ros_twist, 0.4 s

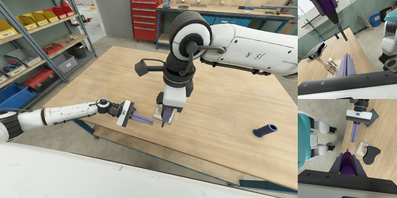R 341 -19 256, 0 0 -100, 100 -1 0, 37. L 372 42 87, -1 -94 -35, -93 14 -33, 2. Base. Head 10 52. Camera 144 13 584, 60 11 -79, 17 -98 0

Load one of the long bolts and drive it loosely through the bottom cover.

right_twist: {linear: {x: 0.000, y: 0.000, z: 0.000}, angular: {x: 0.00, y: 0.00, z: 0.00}}
right_gripper: {position: 0.027}
left_twist: {linear: {x: -0.065, y: -0.103, z: 0.022}, angular: {x: -0.59, y: 0.73, z: 0.17}}
left_gripper: {position: 0.000}
cmd_vel: {linear: {x: 0.000, y: 0.000}, angular: {z: 0.000}}
head: {pan: 0.00, tilt: 0.00}
